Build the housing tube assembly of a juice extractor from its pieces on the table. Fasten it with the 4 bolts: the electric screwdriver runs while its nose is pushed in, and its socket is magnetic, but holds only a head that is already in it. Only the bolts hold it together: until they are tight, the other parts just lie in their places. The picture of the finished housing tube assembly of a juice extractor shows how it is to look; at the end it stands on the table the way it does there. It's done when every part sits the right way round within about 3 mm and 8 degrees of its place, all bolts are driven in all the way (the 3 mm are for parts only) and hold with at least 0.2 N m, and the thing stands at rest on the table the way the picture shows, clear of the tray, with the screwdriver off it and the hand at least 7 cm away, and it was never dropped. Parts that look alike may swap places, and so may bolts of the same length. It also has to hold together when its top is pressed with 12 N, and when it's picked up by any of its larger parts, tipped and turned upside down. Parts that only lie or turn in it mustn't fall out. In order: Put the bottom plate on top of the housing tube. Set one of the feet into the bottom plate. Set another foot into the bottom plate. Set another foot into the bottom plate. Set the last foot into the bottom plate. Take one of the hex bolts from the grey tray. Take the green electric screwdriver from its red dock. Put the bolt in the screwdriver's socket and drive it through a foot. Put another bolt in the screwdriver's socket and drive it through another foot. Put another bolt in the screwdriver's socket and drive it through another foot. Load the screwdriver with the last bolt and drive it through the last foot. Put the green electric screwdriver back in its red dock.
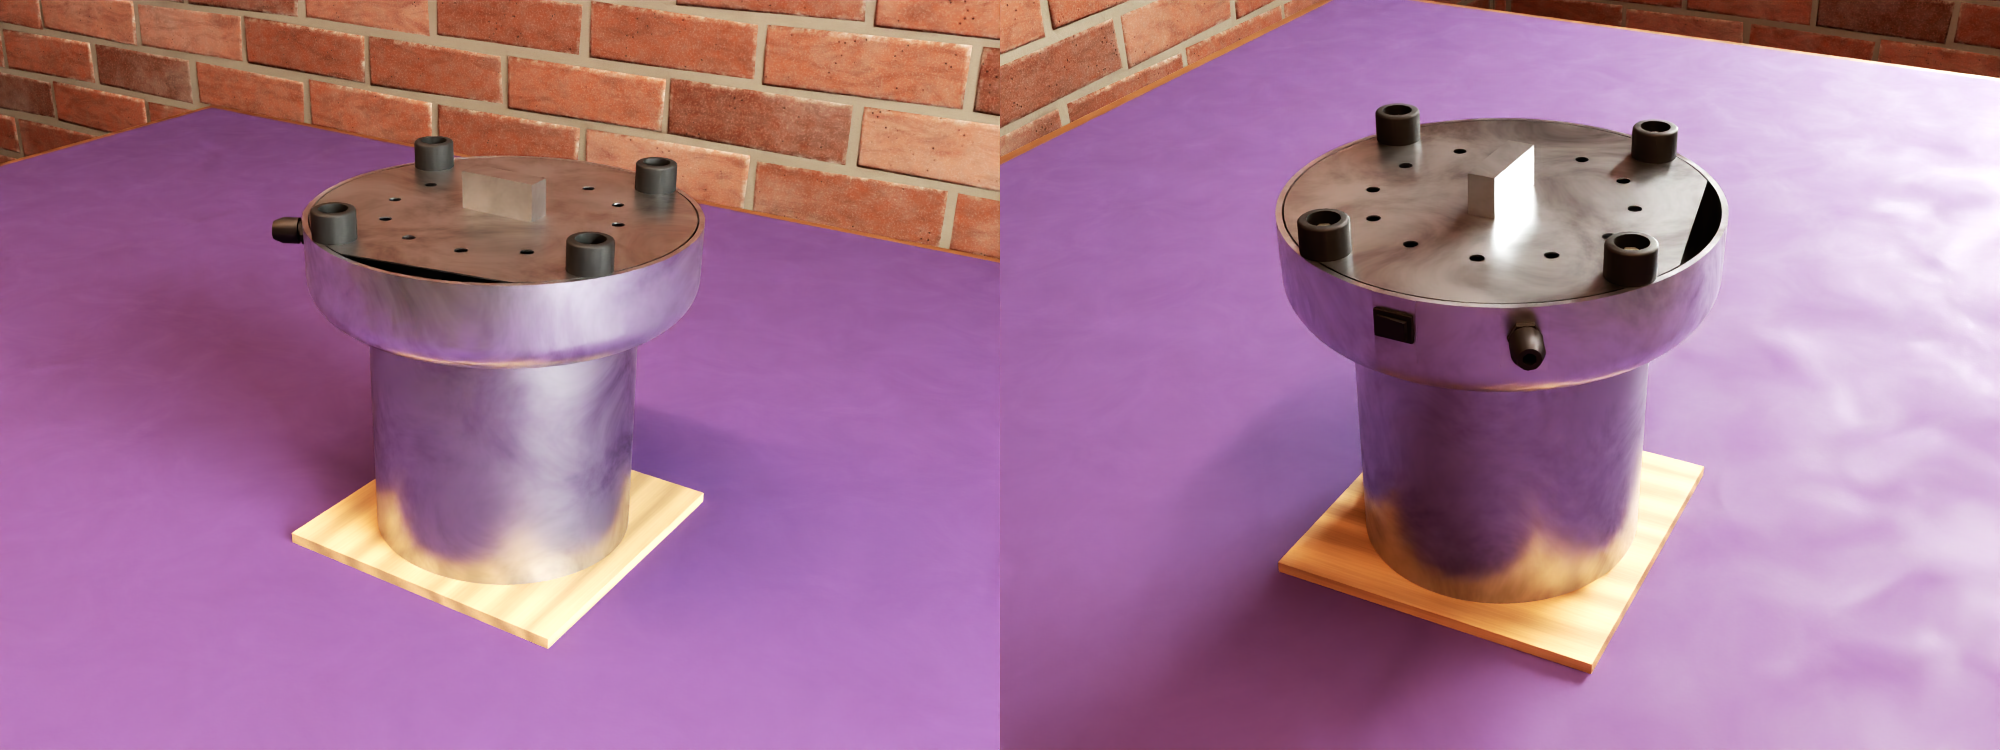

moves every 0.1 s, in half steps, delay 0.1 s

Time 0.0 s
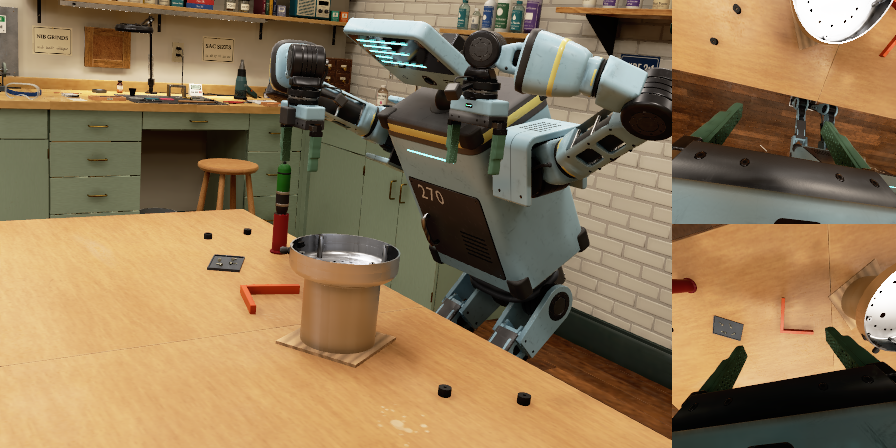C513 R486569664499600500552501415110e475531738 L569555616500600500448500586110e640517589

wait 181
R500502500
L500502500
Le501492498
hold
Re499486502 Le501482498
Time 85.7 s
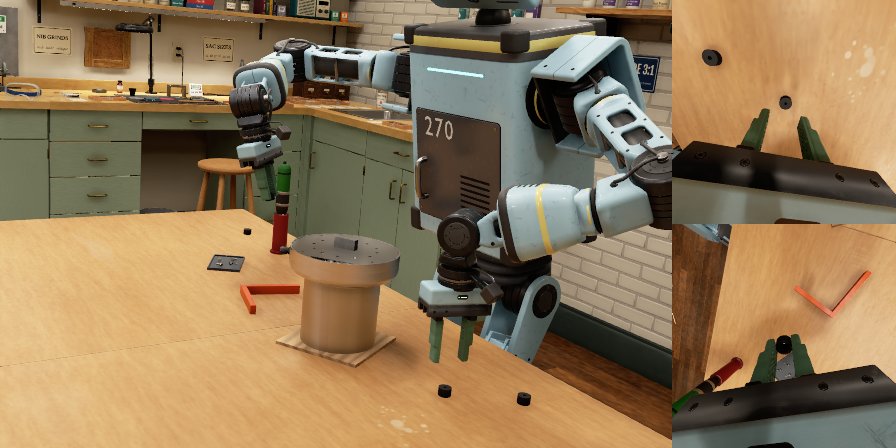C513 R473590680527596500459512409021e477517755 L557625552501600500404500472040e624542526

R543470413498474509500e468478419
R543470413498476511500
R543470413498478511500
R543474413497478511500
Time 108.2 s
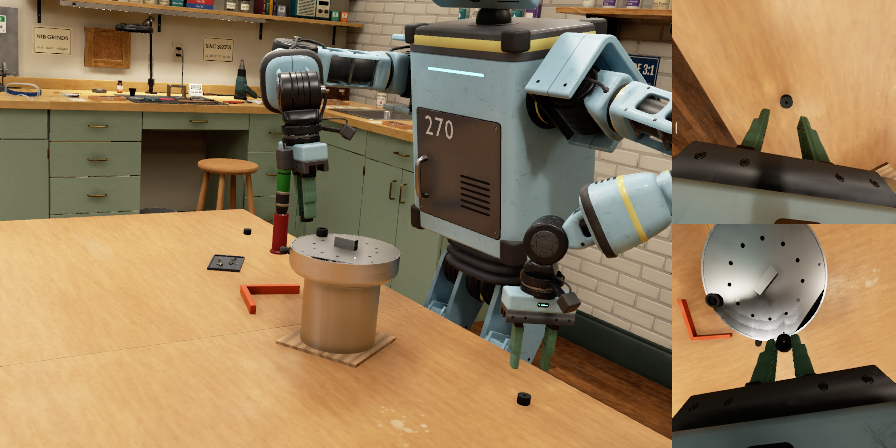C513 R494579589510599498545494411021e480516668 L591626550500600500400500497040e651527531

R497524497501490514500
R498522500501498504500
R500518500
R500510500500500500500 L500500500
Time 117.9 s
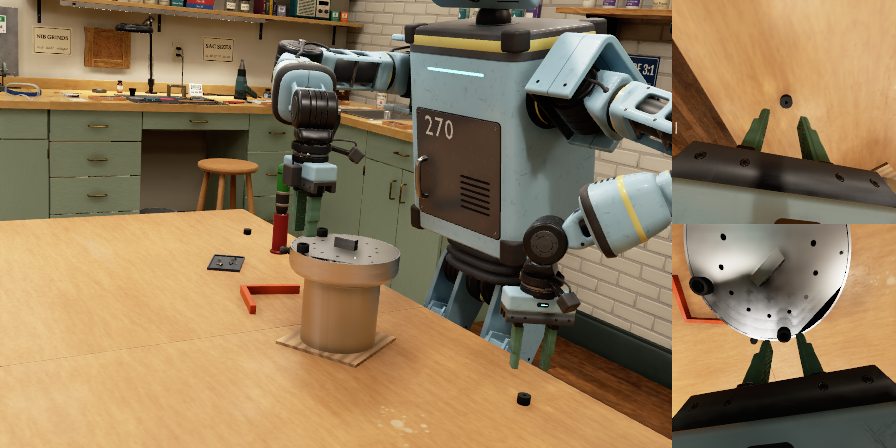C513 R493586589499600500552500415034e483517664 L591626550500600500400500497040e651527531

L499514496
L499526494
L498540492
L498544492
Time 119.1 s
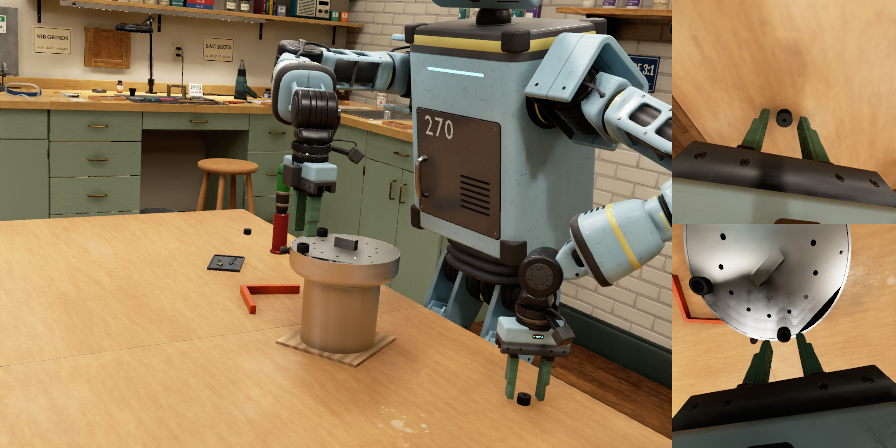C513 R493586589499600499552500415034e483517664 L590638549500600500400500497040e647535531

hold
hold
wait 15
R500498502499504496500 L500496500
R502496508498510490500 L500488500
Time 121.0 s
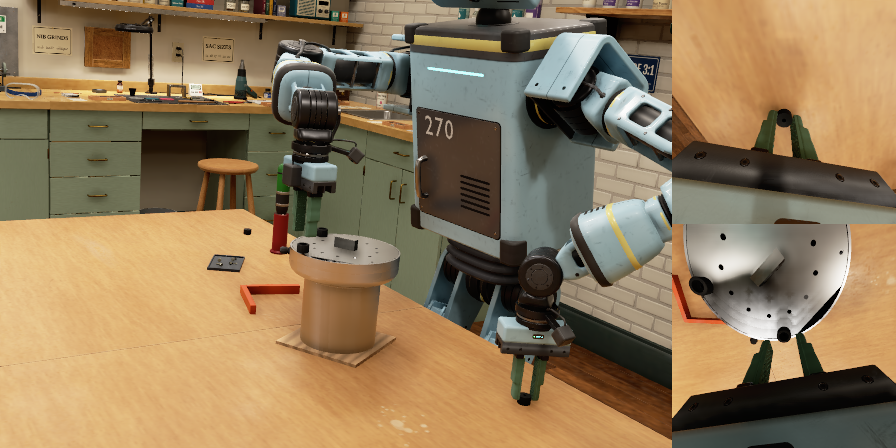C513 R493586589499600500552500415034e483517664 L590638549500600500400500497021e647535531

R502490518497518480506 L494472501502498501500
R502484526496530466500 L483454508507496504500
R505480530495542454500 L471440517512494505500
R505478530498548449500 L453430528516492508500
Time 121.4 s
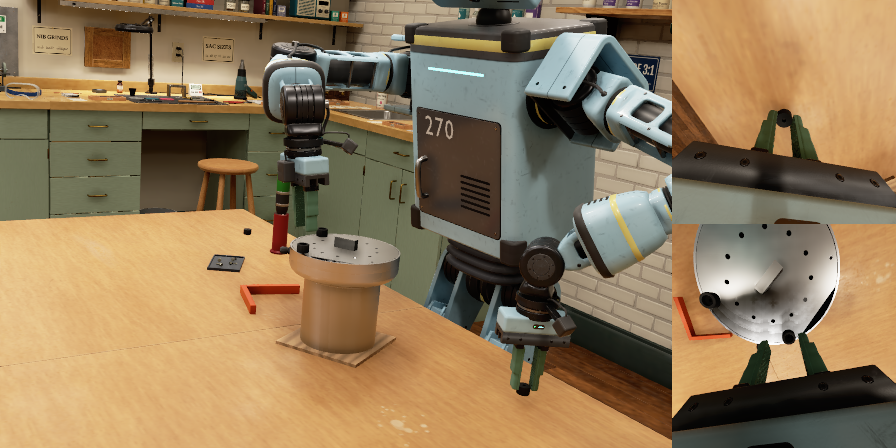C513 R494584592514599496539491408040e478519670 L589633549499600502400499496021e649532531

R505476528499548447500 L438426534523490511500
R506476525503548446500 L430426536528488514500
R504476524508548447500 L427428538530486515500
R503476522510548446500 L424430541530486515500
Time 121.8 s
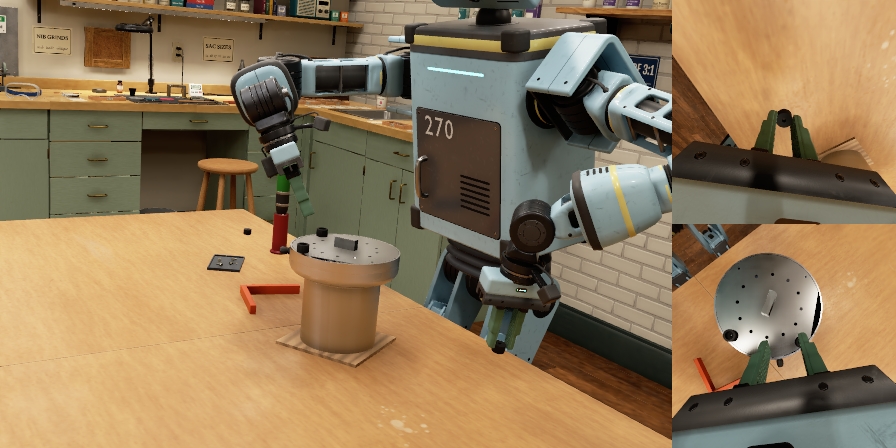C513 R495579598548587485498484401040e472526683 L577617556490598517401492488021e649528530

R503476520511548446500 L420430544533488517500
R501476520513546445500 L421430546537488516500
R501474520515544445500e493528555 L420430544537486516500
R500476518517544444500 L421434546539488517500
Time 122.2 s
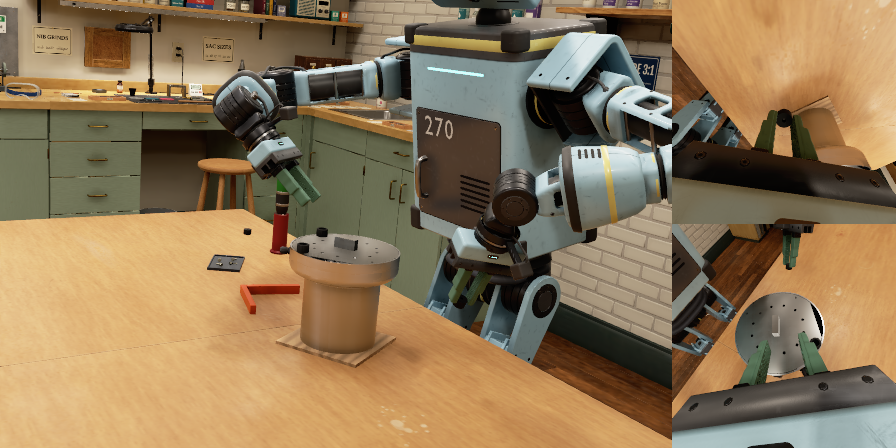C513 R496574602568568472464498407040e470534695 L562603564478591536404486477021e645530529

R498476519520542446500 L419434547539488517500
R496476519521540443500 L419434547541490515500e459522492
R495472520521538441500 L419434547541490515500
R493476520523536441500 L421436548540492513500
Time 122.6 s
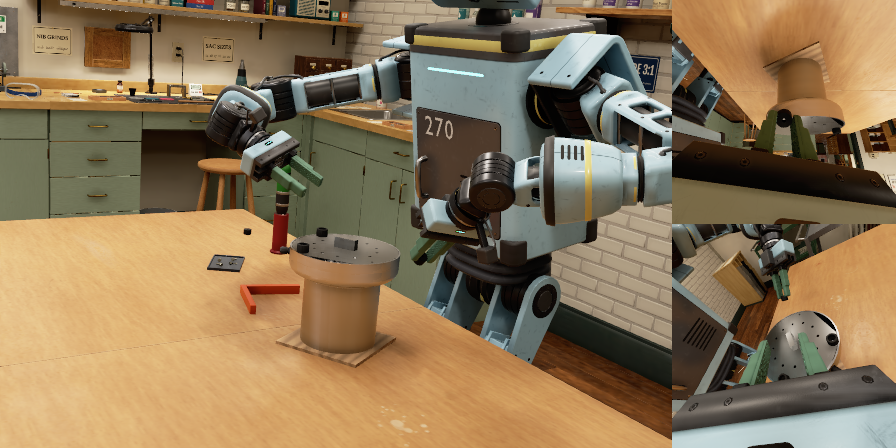C513 R495568607580539453440535428040e469540708 L542587575463571560409484462021e637534527

R493476520523534441500 L422438550540492511500
R493474522523532441500 L422438550540494511500
R492474525525530440500e509512562 L422438552538494511500
R490474525524528439500 L423442554535496510500
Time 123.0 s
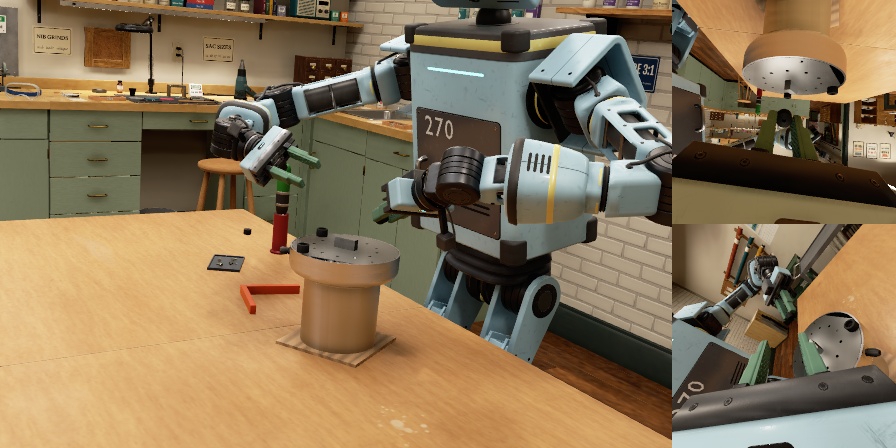C513 R494562611576513437449572453040e471545720 L525573586454547575412489453021e625542527

R492478527523526441500 L423446556535496508500
R493480529522524445500 L424452558532498506500
R495488524517520453500 L432462558526498504500
R501498514512514464500 L446476556519498504500e437524521
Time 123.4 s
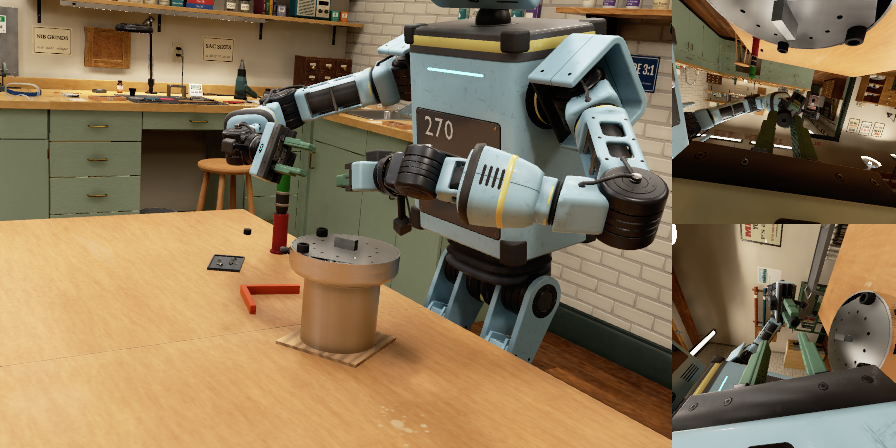C513 R492557617564495423478595476040e474547734 L508561598450523583414496449021e609552530

R507508502509510471500 L462490546513498503500
R508516490509510471500 L477498530
R512516481508508475500 L490502517
R512506481505504486500 L498500507
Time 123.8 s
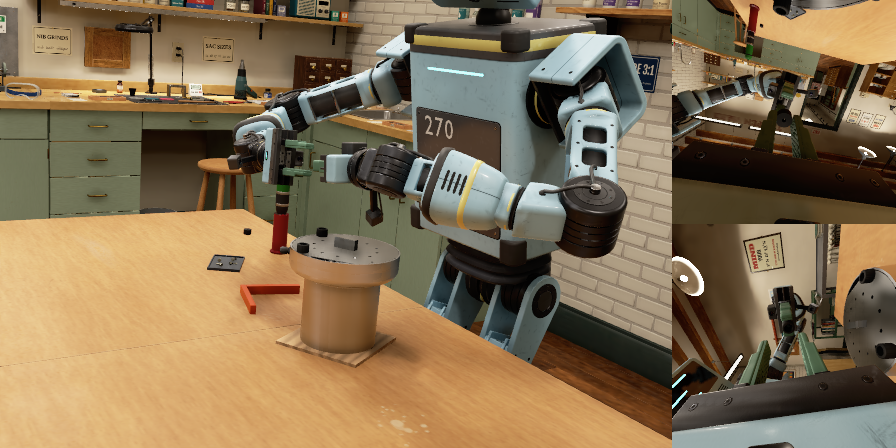C513 R493558618554487417502599486040e476550738 L499558608449514585414500449021e599557534

R509500485
R504500493
R501500498
hold
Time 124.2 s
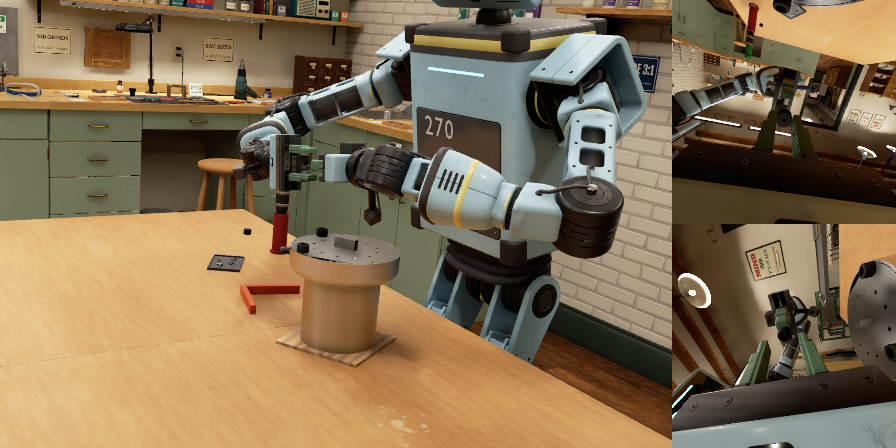C513 R495559615552486416507599488040e477552737 L498558609449514585414500448021e598557534

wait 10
R503500495
R507500488
R512498481500502500500
R513496478e496500483
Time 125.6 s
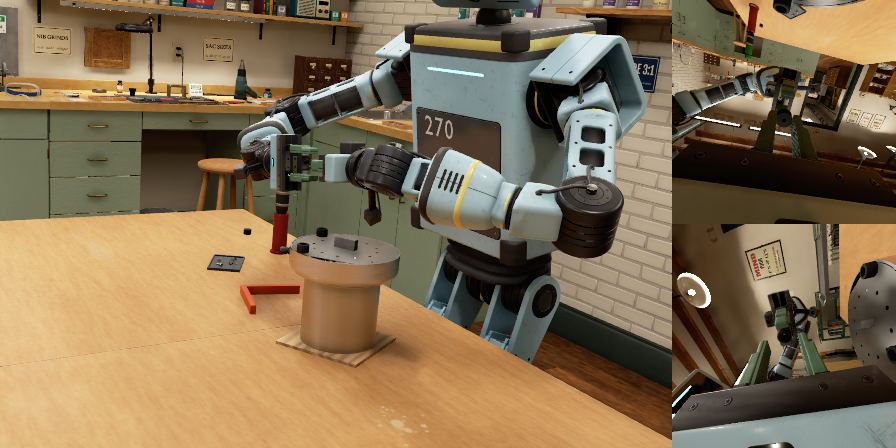C513 R495559614552486416507599488040e477553735 L499558609449514585414500448021e598557534

R514496480
R510498483
R506500490
R501500496
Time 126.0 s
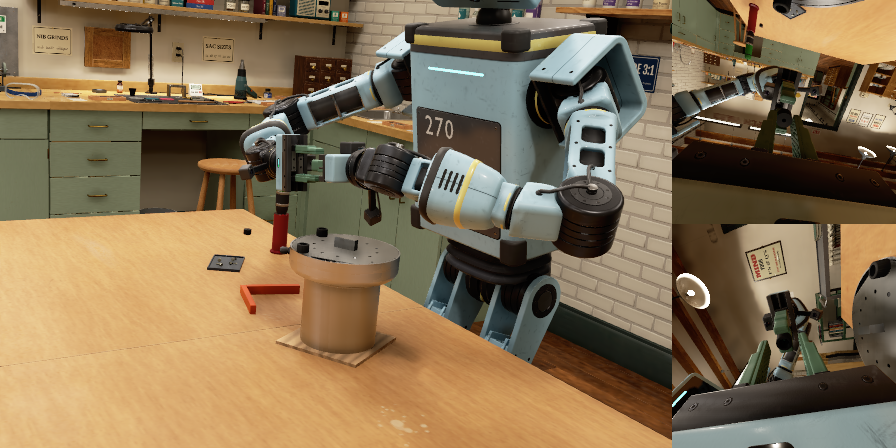C513 R498558610551486415507599488040e476553732 L499558609449514585414500448021e598557534

hold
hold
R500500500500500500460
hold
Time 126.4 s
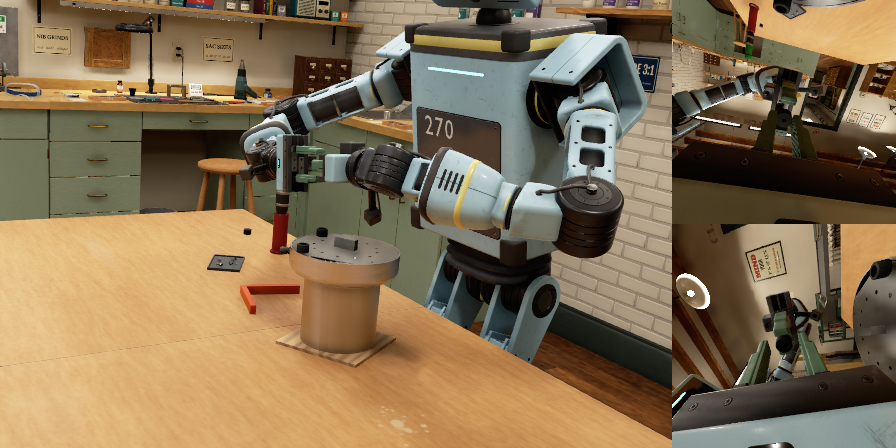C513 R498558609551486415507599488040e476553732 L499558609449514585414500448021e598557534

hold
hold
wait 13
L500500500500500500517
hold
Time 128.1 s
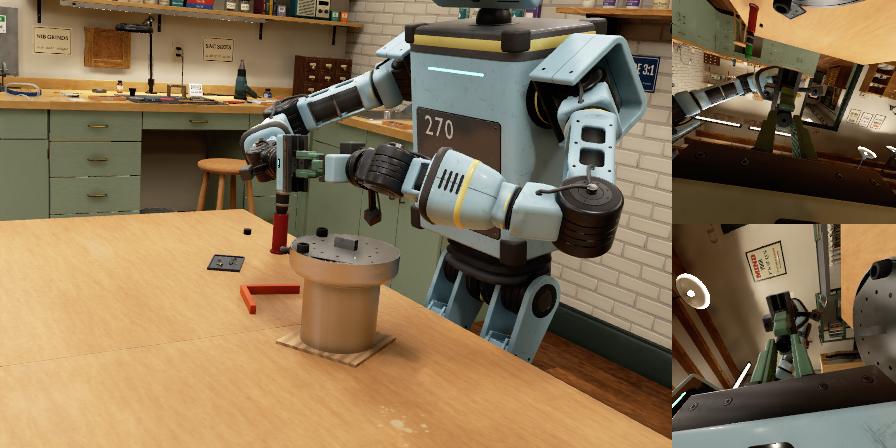C513 R498558609551486415507599488021e476553732 L499558609449514585414500448021e598557534

hold
hold
L500500498
L504498491
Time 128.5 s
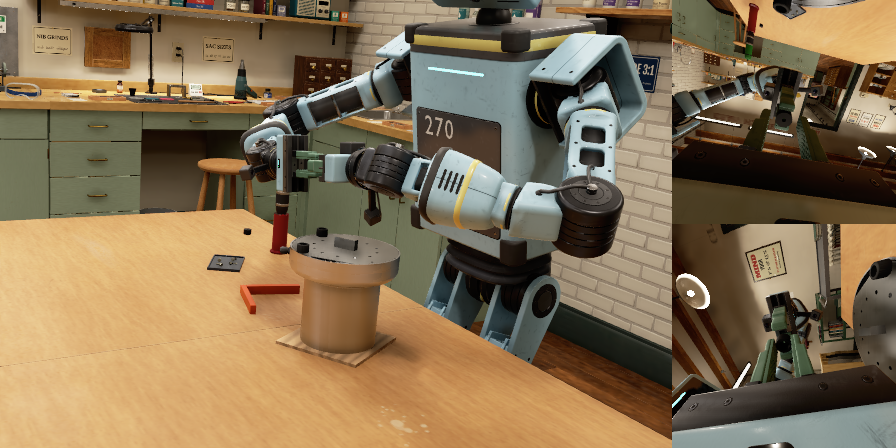C513 R498558609551486415507599488021e476553732 L499558609449514585414500448038e598557534

R499500502 L512496481
R497502511500498500500 L521494468
R500504518500490502500 L530492454501500498505
R514506523501476506500 L538490435
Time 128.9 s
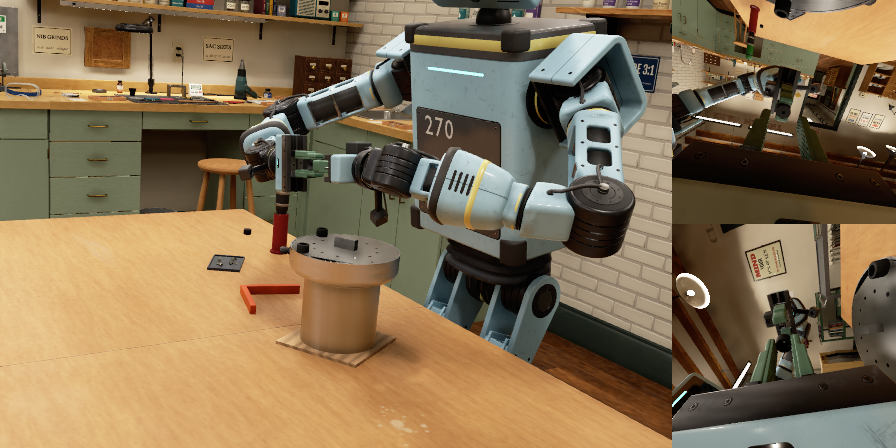C513 R498559611552486416507599488021e476553732 L502557603449514585414500448038e602556533

R532506521502462510500 L545488423501498498500
R553510514506448515500 L548486418
R564512507510440522500 L548486420
R561514506515438529500 L548488418
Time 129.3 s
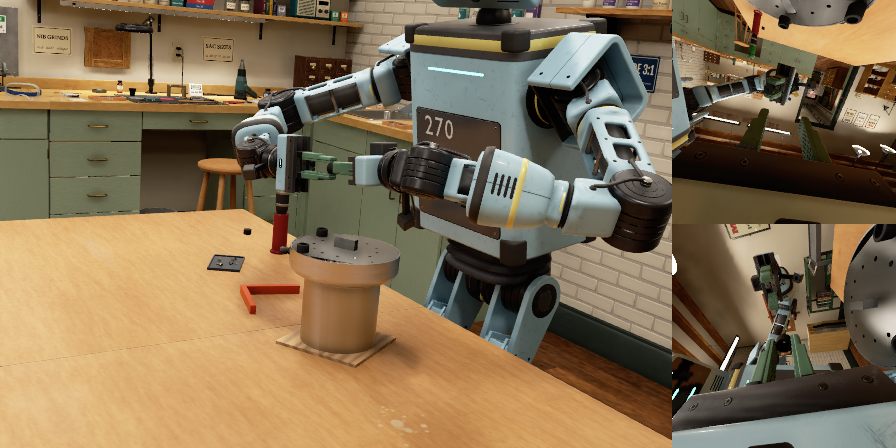C513 R504560614573492432503600491021e473548727 L510554589448514584415502447043e615552530

R555518505523440536500e475432407 L547488421500502500503
R548520505527448543500 L543490430500502502500
R544520502526454549500 L534492444500502502497e532476494
R541520500527462553500 L522492464499502502500
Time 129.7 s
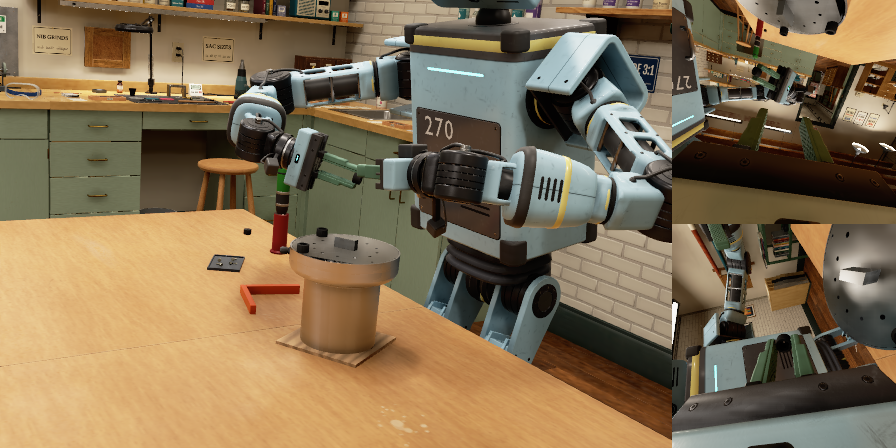C513 R517565616593526474474596504021e468535708 L521552571449514585415501448046e626547528

R537522499527468559500 L512496481
R533522498524476564500 L500500498
R530522495522484567500 L494502510
R527522491517494568500e542386426
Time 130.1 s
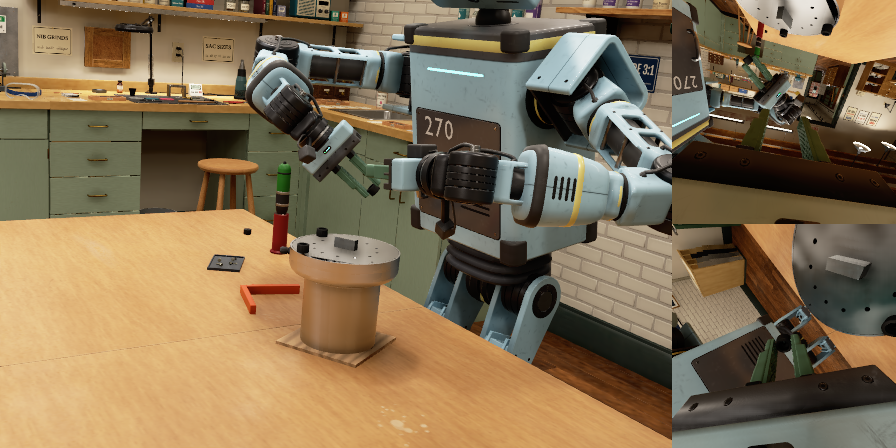C513 R525569616574567502433573511021e469516690 L523551568449514585414500449040e628545528

R526524489511500569500
R526526489505506571500
R524530488500510568500
R517532486492514562500
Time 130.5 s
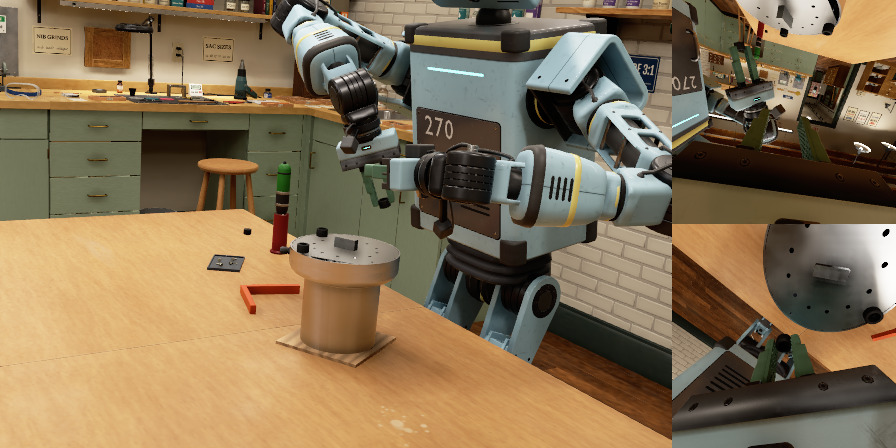C513 R531575614530595507406529516021e481492674 L523551568449514585414500449040e628545528

R512536489490514550500
R505532497493508531500
R500526500497504511500
R498522500499502502500
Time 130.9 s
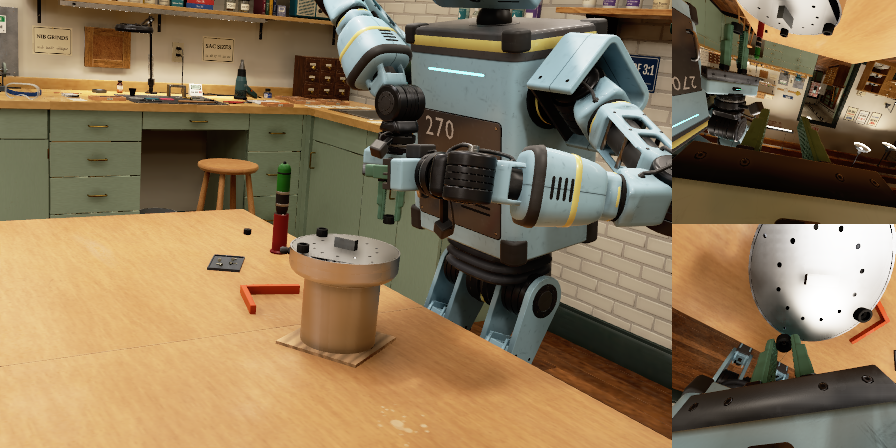C513 R533582612500600500403500523021e500477661 L523551568449514585414500449040e628545528

R500516500
R502508500
hold
R500500500
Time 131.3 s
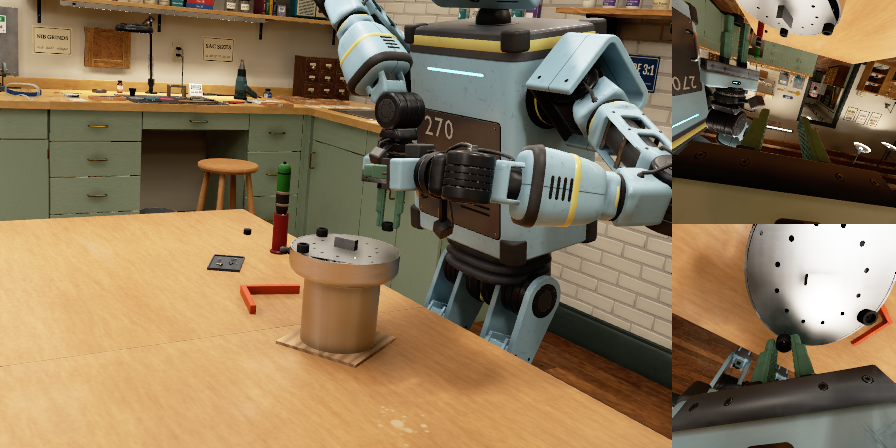C513 R533585612500600500403500523021e501478659 L523551569449514585414500449040e628545528

hold
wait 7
R500502500
R500506498
R500510498e491516498
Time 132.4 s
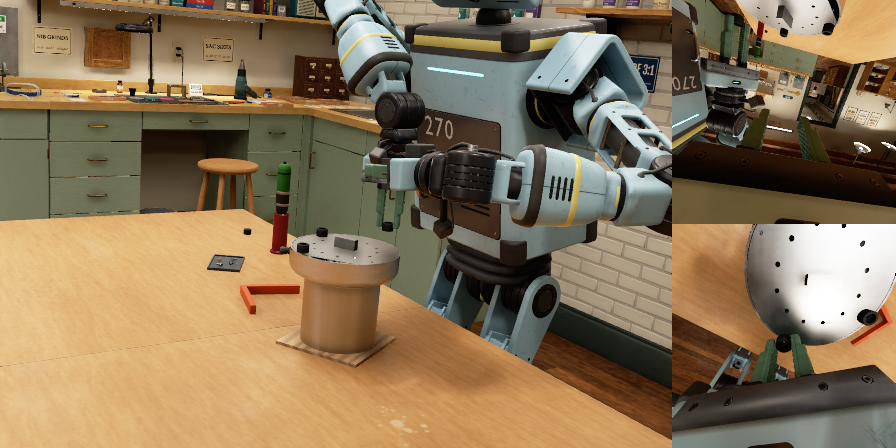C513 R532586612500600500403500523021e501478659 L523551569449514585414500449040e628545528

R500510498
R500510498e487518499
R500512500
R500512500
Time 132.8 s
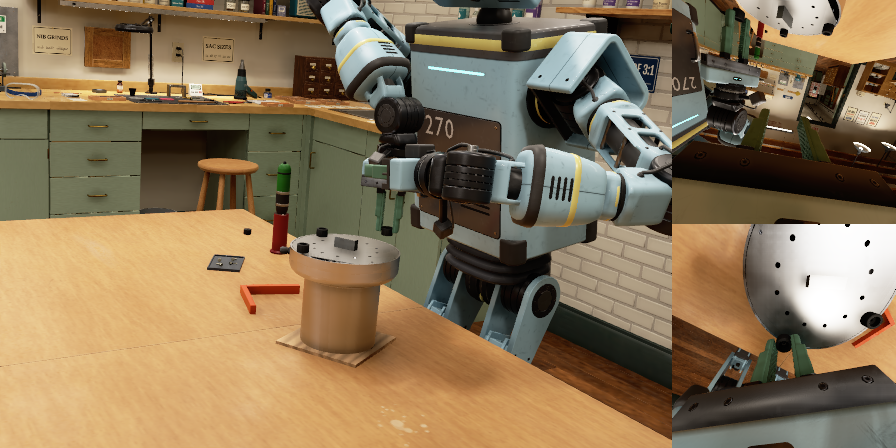C513 R532588611500600500403500523021e499481658 L523552569449514585414501449040e628545528

R500508500e495510497
R500512500
R500512500e487520499
R500508500
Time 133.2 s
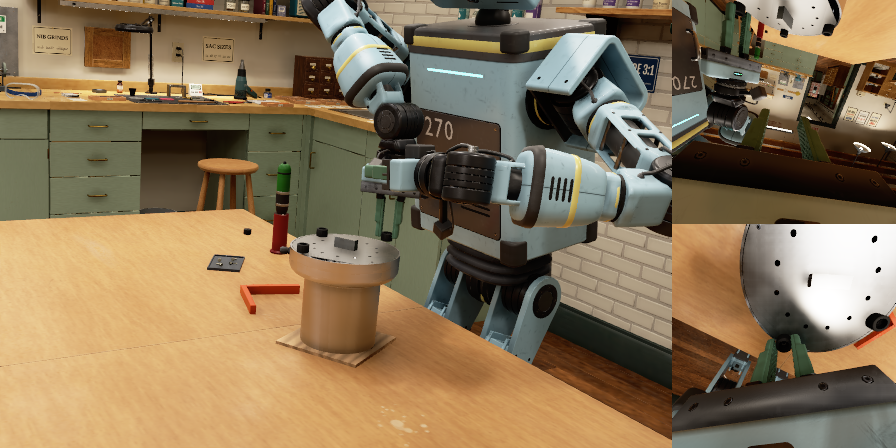C513 R532590611500600500403500523021e498484658 L523551569449514585414500449040e628545528

R500508500
R500508500
R500506500
R500506500
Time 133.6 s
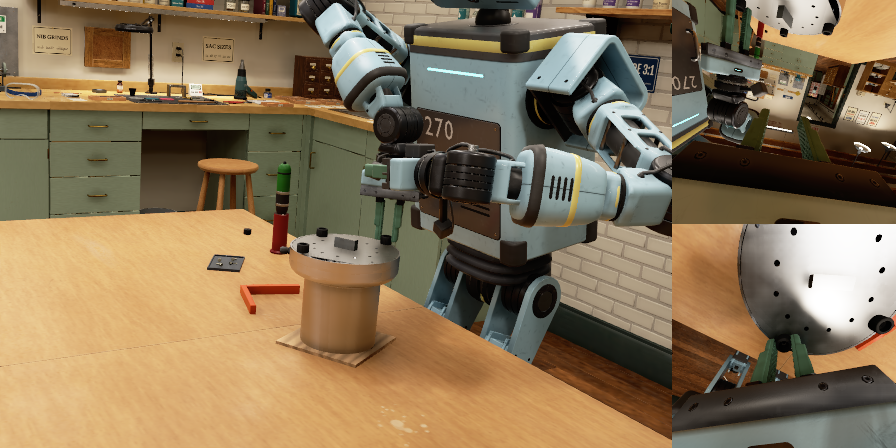C513 R532592611500600500403500523021e497486657 L523551568449514585414500449040e628545528

R500506500
R500506500
R500500500
hold
hold
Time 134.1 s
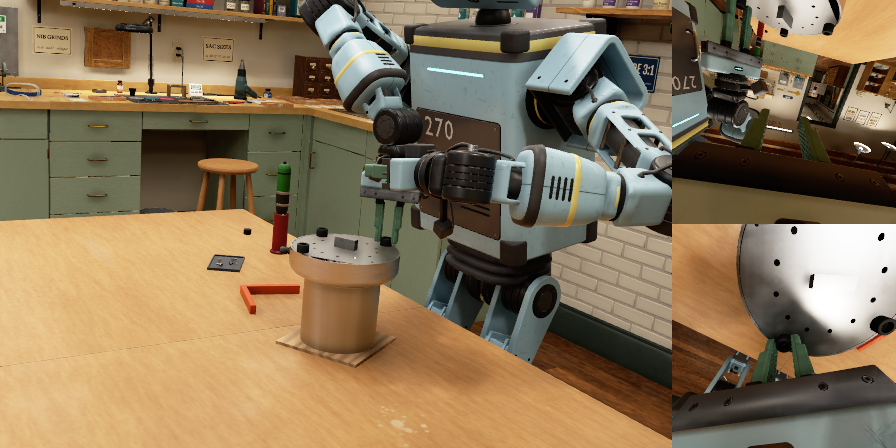C513 R532593611500600500403500523021e497487657 L523551569449514585414500449040e628545528

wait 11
R500498500
hold
R500498502
R500500502
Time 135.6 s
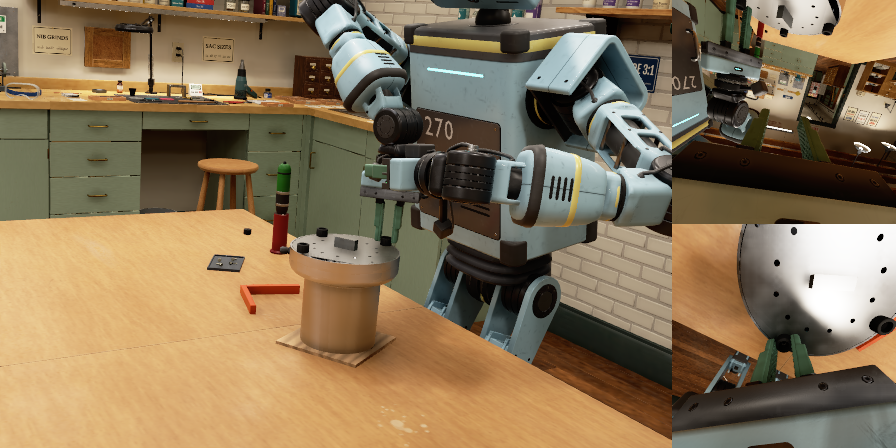C513 R532592611500600500403500523021e497487657 L523551568449514585414500449040e628545528

R500502500
R500504500
hold
hold
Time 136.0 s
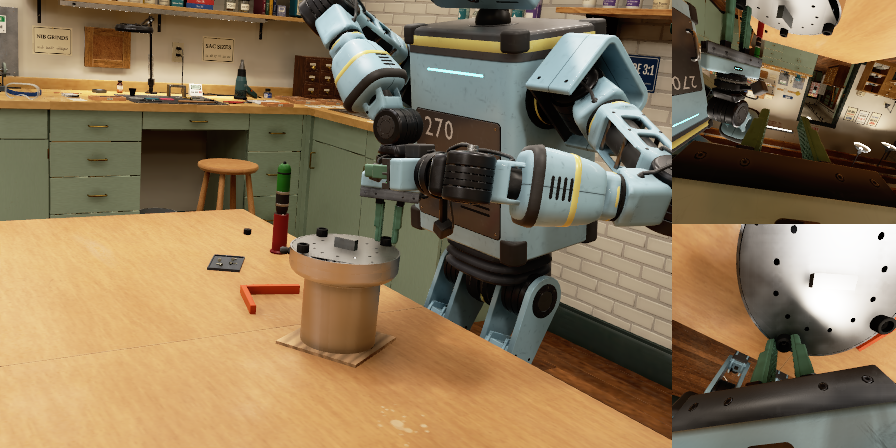C513 R532593611500600500403500523021e497487657 L523551569449514585414500449040e628545528

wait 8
R500500500500500500515
R500500500500500500513
hold
hold
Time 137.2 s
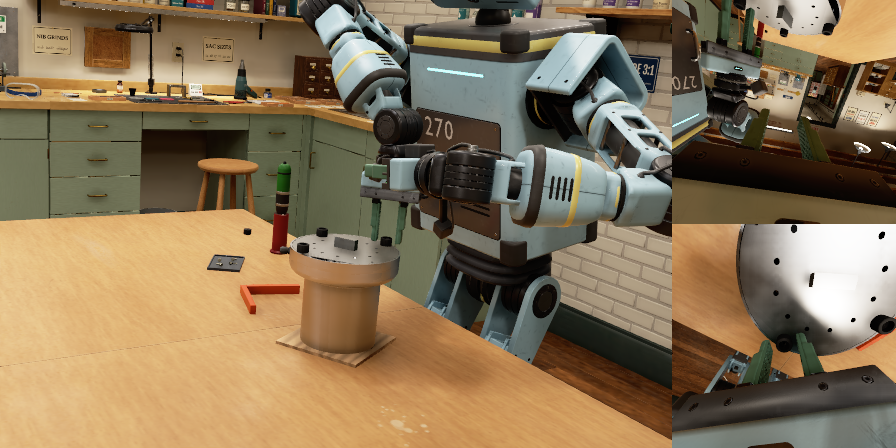C513 R532593611500600500403500523035e497487657 L523551569449514585414500449040e628545528

hold
R500494500
R500486500
R500476500
R500472500
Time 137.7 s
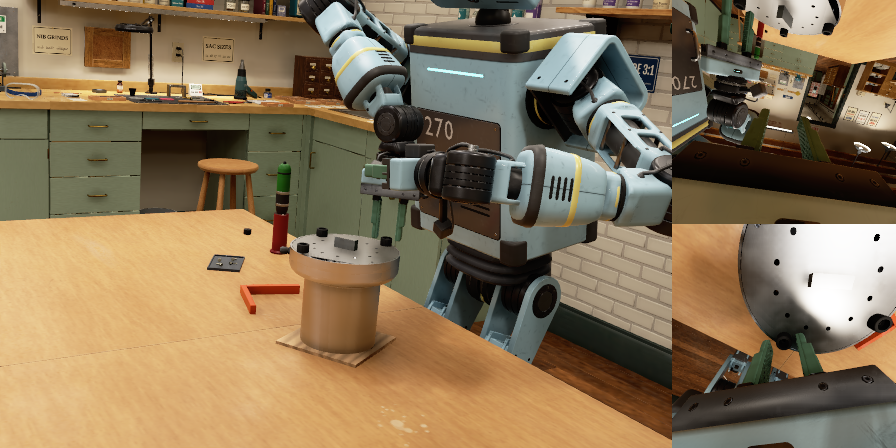C513 R532591612500600500403500523034e497486658 L523551568449514585414500449040e628545528

R500476500
R500486502
R500494500
hold
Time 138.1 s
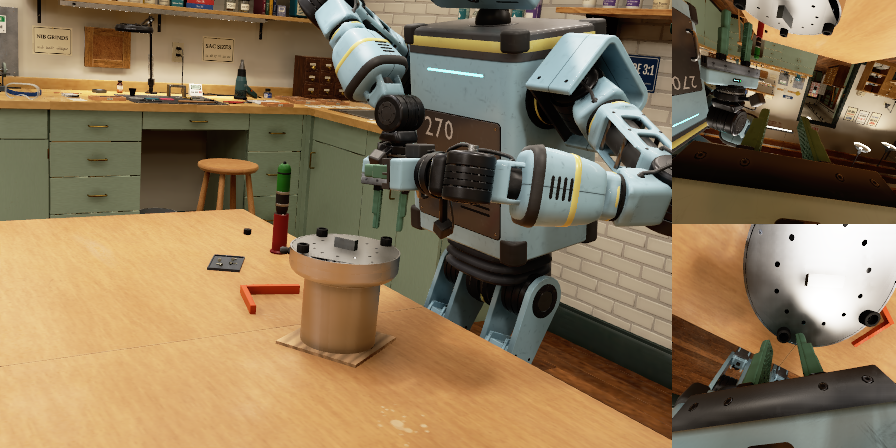C513 R532586612500600500403500523034e496483660 L523551569449514585414500449040e628545528

hold
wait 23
R493496506
R481492513500502498500
R470490520498506499500
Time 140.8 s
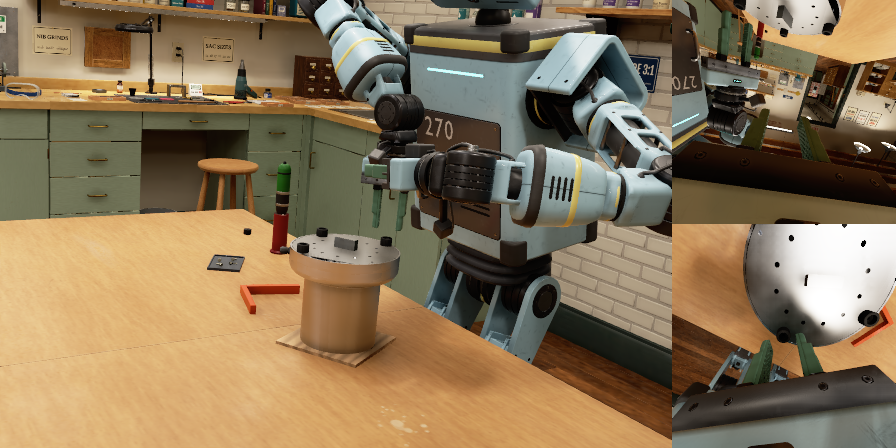C513 R532586612500600500403500523034e496483660 L523551568449514585414500449040e628545528

R463488524497508497500
R450484533495510495500
R435482547495512495500
R428482559492516494506
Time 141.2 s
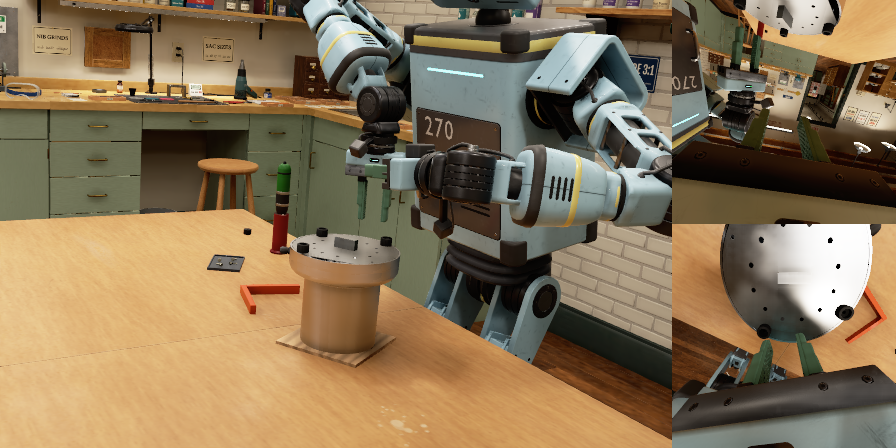C513 R525584616502600498404502527034e489481670 L523551568449514585414500449040e628545528

R425484566492518494500e458486605
R426488569492520494500
R429490571492520494500e452522625
R432498574494522491500e446558641
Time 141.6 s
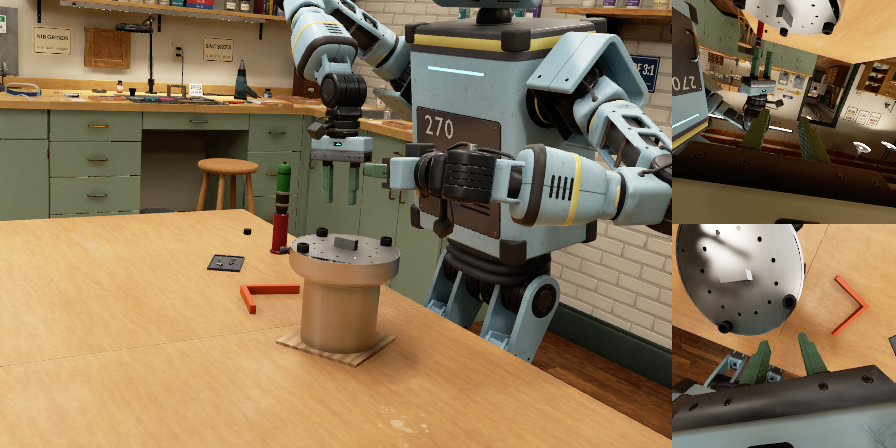C513 R507579631506599490409509540040e480478692 L523551568449514585414500449040e628545528

R432498576492524492500e458570648
R432496576492524494500e480564647
R437508581494524493500e494570637
R437502579495526495500e514564633
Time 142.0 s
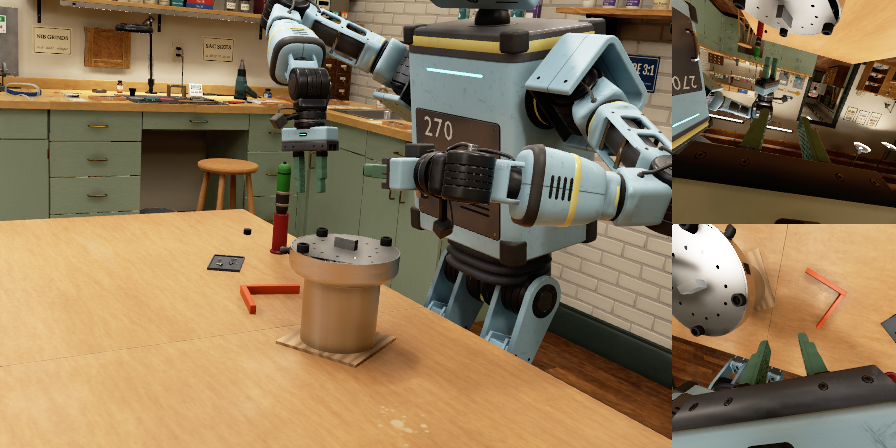C513 R493579647510598483418518555040e471492723 L523552569449514585414501449040e628545528

R442508582497528495500
R442510582495528495500e536558613
R442514584497530495500
R443512586499530494500
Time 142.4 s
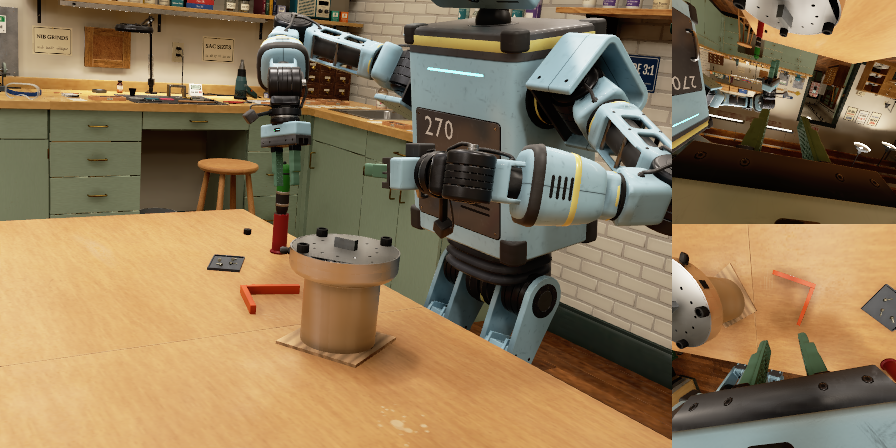C513 R479580664510597477432524569040e476504751 L523551568449514585414500449040e628545528

R442508584497530497500
R447516587499530496500
R448518589501530496500
R448518591503530497500
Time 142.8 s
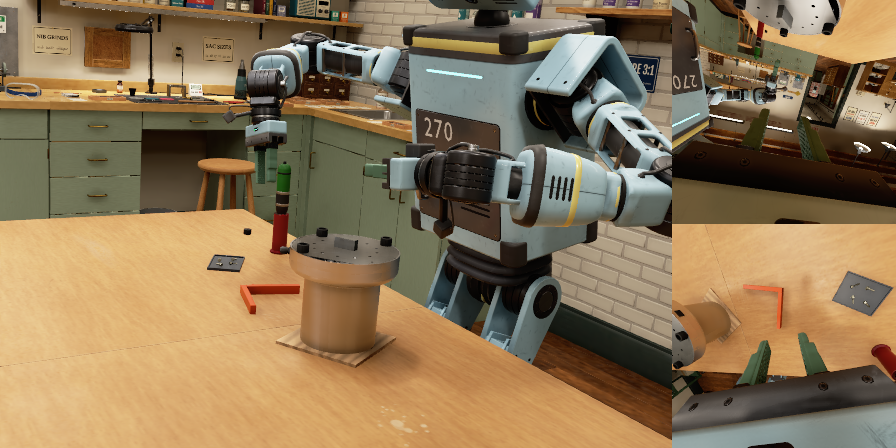C513 R469582681508596473448527581040e487513769 L523551568449514585414500449040e628545528

R450520592503532497500
R455522593503532497500
R459524594505530497500
R461526594505530497500
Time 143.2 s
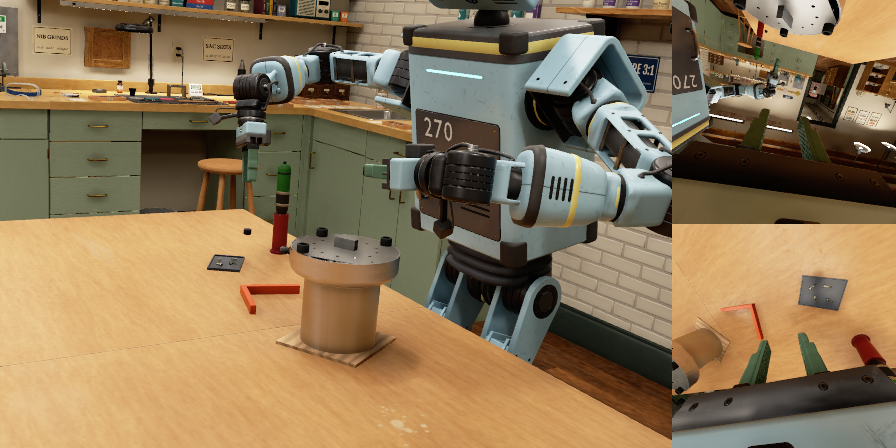C513 R456587703504596473471527592040e498520780 L523551568449514585414500449040e628545528

R462528596508530498500
R464528595508530498500
R468530596508528498500
R470532596510528498500
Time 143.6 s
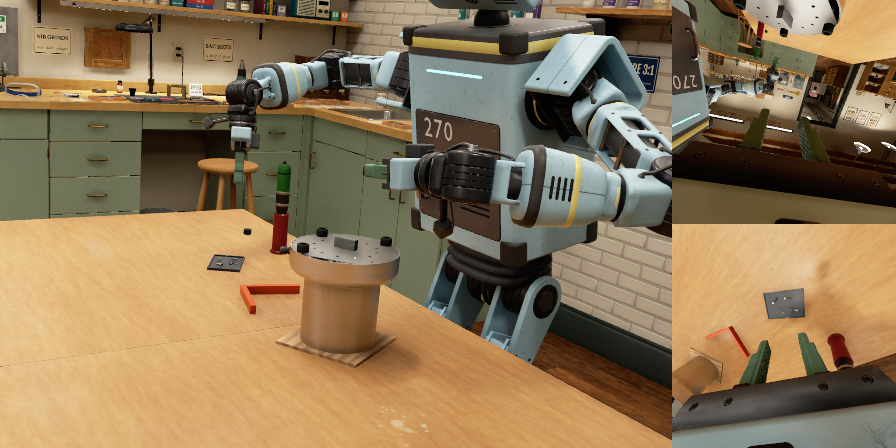C513 R448593724501597477493523597040e506523785 L523551568449514585414500449040e628545528

R472534597510528498500
R476536596510526498500
R482538597510526498500
R487540598512524497500
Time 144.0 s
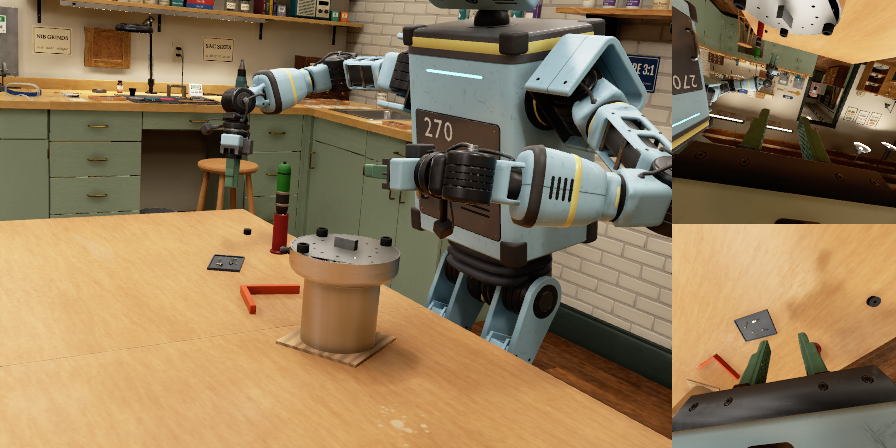C513 R442600745499599483514517598040e509524787 L523551568449514585414500449040e628545528

R493542596512524497500
R500544595512522497500
R511546594510522498500
R521548587510520498500
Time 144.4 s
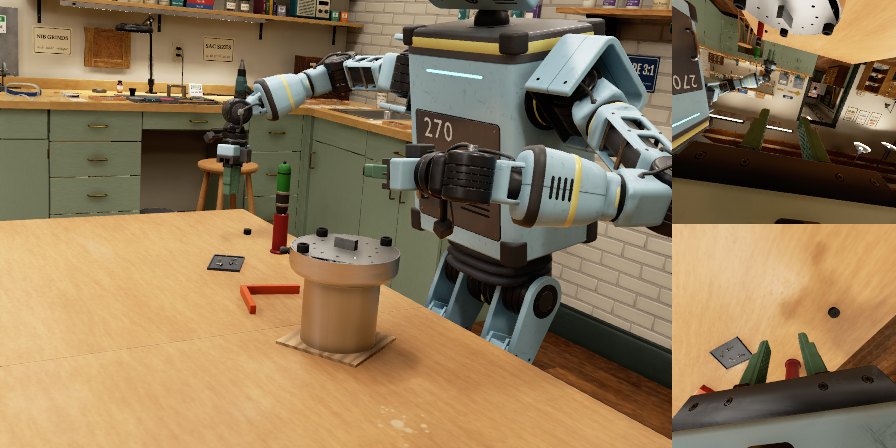C513 R440610765499600491532508595040e510524787 L523551568449514585414500449040e628545528

R536550580510518498500
R542544564510514498500e512490505
R544536547508512498500
R533528527504508499500
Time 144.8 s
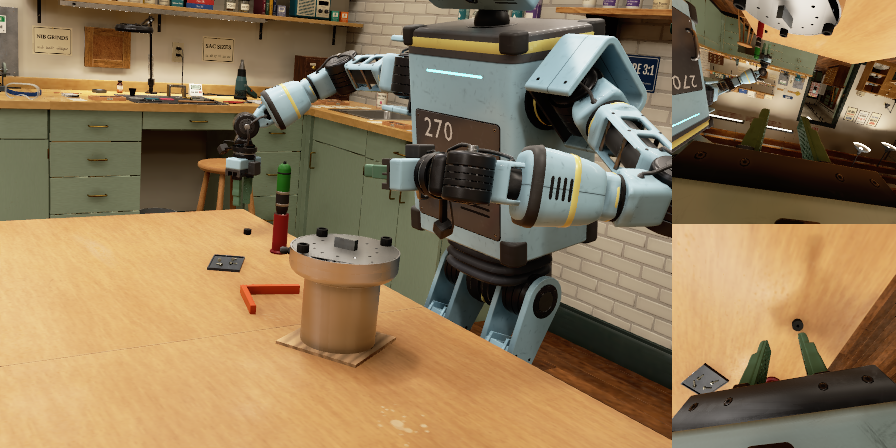C513 R446619781500600497543502590040e512523788 L523551569449514585414500449040e628545528

R519528512
R502516501
hold
hold
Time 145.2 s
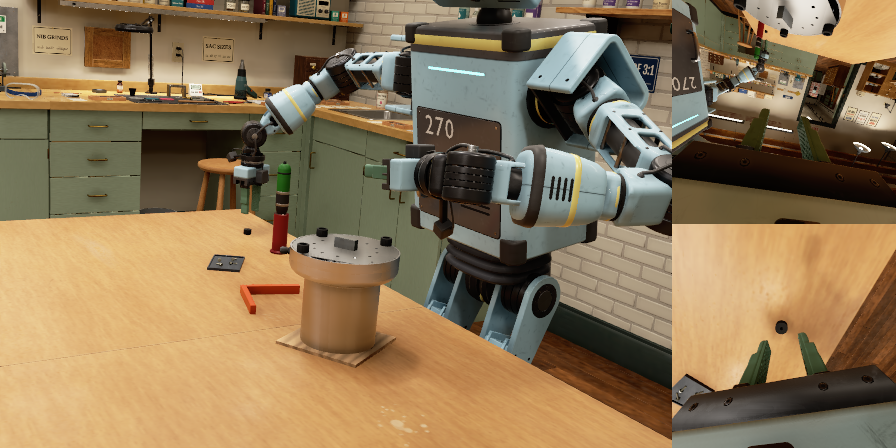C513 R451625786501600500547500588040e512523788 L523551568449514585414500449040e628545528

hold
R500500500
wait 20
R498508499
R498516499
